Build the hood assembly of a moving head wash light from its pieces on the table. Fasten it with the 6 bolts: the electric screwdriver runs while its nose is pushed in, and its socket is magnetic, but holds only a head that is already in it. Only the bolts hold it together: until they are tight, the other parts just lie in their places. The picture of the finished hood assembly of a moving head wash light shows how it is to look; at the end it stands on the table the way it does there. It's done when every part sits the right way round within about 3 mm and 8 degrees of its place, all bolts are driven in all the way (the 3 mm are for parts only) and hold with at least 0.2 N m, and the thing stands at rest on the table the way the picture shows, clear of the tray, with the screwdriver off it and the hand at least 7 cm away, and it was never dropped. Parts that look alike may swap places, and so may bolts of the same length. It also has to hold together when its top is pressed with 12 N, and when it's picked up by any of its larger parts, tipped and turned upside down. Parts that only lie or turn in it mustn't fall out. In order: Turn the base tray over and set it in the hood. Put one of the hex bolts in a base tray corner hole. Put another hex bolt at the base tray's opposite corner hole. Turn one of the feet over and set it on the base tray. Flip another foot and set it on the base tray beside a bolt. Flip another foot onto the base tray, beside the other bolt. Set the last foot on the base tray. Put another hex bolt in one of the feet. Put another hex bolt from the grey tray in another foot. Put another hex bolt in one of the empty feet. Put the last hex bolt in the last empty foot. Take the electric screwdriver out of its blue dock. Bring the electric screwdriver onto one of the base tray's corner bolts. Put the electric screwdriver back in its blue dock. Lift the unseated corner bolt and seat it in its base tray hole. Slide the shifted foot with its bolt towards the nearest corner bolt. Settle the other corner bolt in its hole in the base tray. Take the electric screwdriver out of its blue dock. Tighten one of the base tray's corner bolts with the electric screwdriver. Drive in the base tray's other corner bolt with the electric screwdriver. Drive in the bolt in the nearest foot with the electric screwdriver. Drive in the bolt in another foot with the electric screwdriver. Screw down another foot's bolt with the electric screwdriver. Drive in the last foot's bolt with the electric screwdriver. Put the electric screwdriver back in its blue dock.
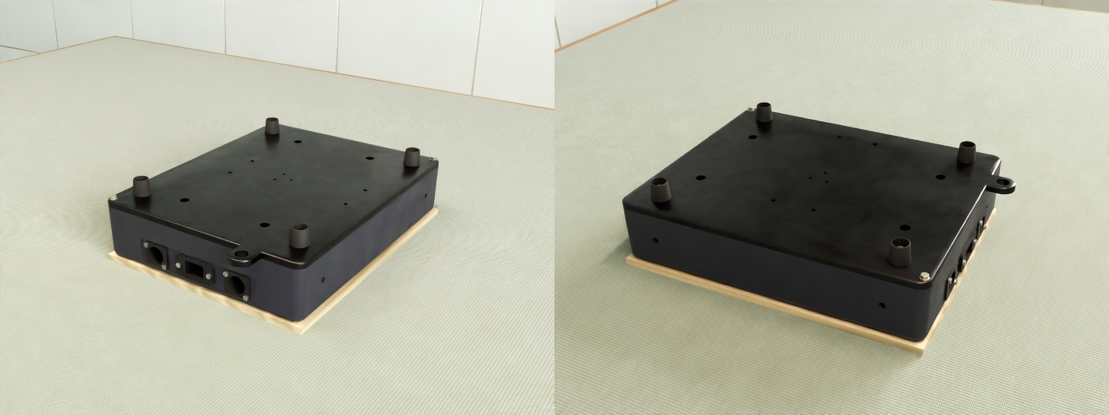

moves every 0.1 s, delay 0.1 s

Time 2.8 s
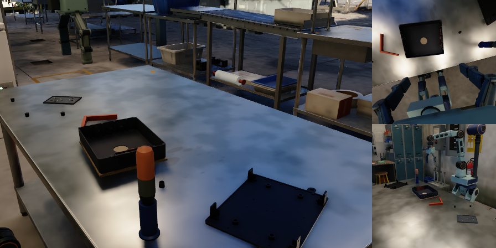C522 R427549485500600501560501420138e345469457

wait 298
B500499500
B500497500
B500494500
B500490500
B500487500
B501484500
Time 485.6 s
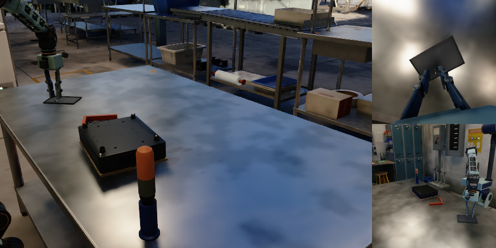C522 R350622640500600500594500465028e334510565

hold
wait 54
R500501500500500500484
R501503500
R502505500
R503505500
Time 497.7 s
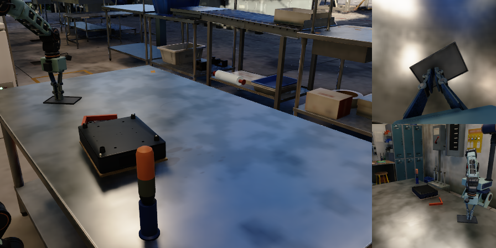C522 R352626644500600501593501464009e335516568

R500500500
hold
R499500499
R499500497
R498500495
R498500493
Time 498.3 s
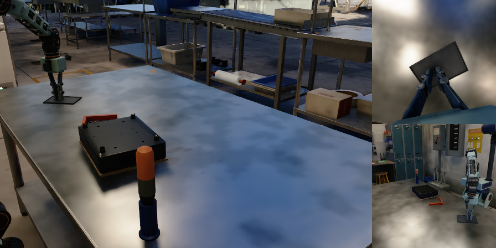C522 R351626644500600501593501464013e335515568

R498500492
R497500493
R497500494
R498500496
hold
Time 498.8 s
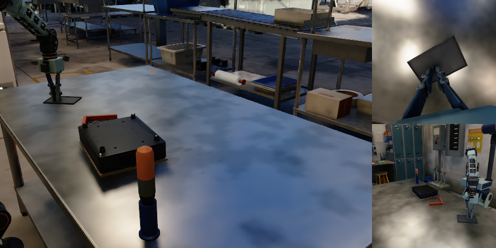C522 R350626640500600501593501464013e335512566

R500500499
hold
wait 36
R500500500500500500487
hold
hold
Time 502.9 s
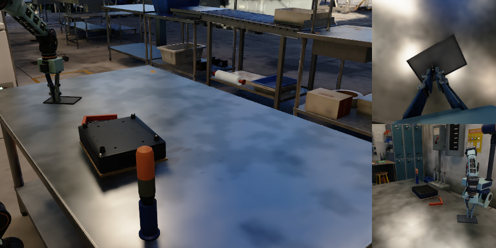C522 R350626640500600501593501464007e335511566

hold
hold
hold
R500499500
R500496500
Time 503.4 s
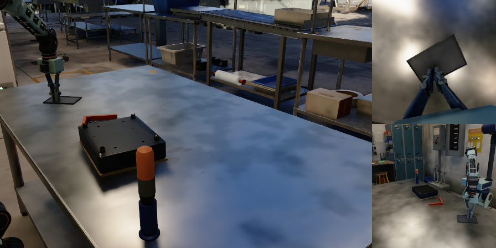C522 R350626640500600501593501464006e335511566

R501492497499501501500
R503489493499504501500
R506487487497508502500
R509486479495513503500
R514488472494518504500
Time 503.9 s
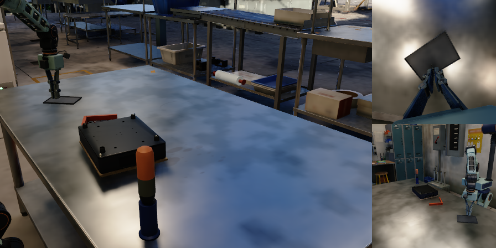C522 R351621636498600499591501459006e335508563

R519490464492523505500
R520491460491525506500
R521492458492526507500
R521492458493527508500
R520493458493527509500
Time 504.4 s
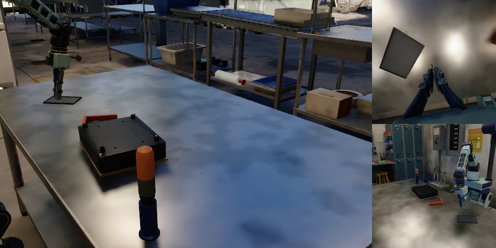C522 R362615615484598489561501421006e342503556

R520493458494526509500
R520492457495526510500
R519491459496526510500
R519492458497527510500
R520493459498527510500
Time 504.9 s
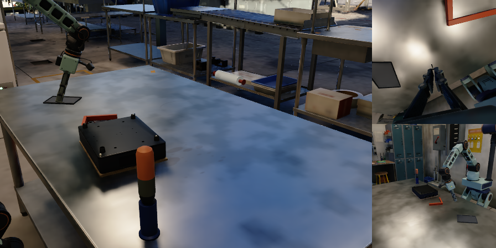C522 R373611592462592494515499401006e352498543

R521493459499526511500
R522494460501526511500
R523494460502526510500
R522494460503526510500
R522496461503526510500
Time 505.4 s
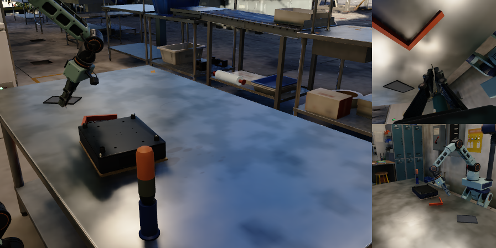C522 R384607569447583519465499406006e361495526

R522497460504527509500
R521496459506527509500
R522494458507527508500
R523494459507526507500
R522495460507526506500
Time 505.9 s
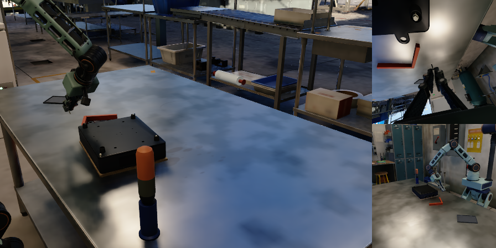C522 R396604547453570554423497436006e368495506

R522496460508526506500
R523496459509527505500
R523496460510526503500
R522495459510527502500
R522495458510527502500
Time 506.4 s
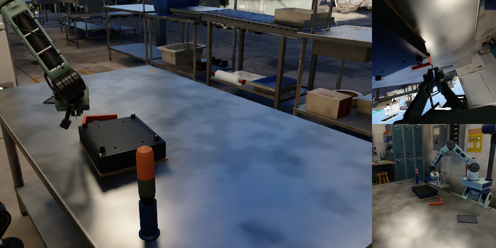C522 R407602528478557579403496475006e370496486

R523496458510527501500
R523497460510526499500
R523496460510526498500
R522496460510527497500
R523497459510527496500
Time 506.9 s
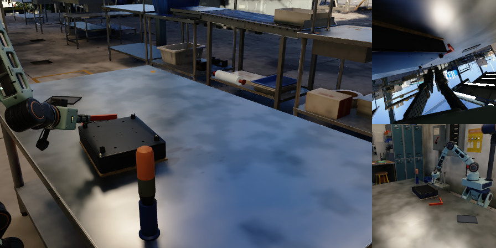C522 R421599503526538589405496530006e367499469

R523498459509527496500
R522499460508526495500
R520500463507523495500
R517503470506519496500
R512506478504515496500
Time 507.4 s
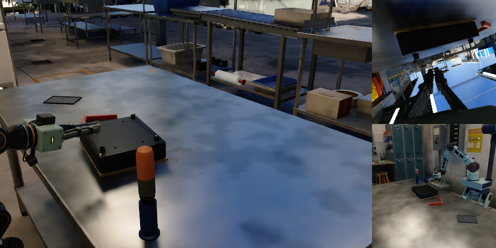C522 R433599482567521572428495569006e364503455

R507507487502509497500
R503506494501504499500
R501504498501502500500
hold
hold
